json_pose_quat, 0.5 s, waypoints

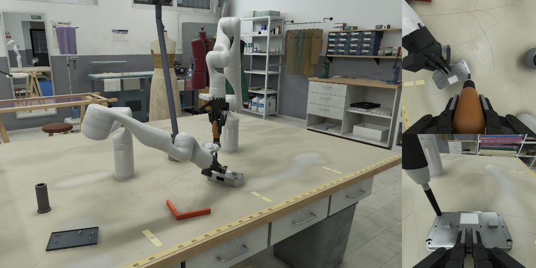R 399 -19 67, -25 79 -56, 95 30 0, 8. L 311 25 233, 0 -1 -100, -99 14 -1, 36. Camera 1424 -866 599, -78 56 -27, 58 81 0
{"right": {"position": [0.399, -0.019, 0.067], "rotation": [0.376, -0.522, -0.714, -0.277], "gripper": 0.008}, "left": {"position": [0.311, 0.025, 0.233], "rotation": [0.002, 0.655, -0.756, 0.006], "gripper": 0.036}}

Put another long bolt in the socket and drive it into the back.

{"right": {"position": [0.398, -0.019, 0.067], "rotation": [0.373, -0.525, -0.714, -0.274]}, "left": {"position": [0.311, 0.025, 0.271], "rotation": [0.001, 0.655, -0.756, 0.007], "gripper": 0.020}}
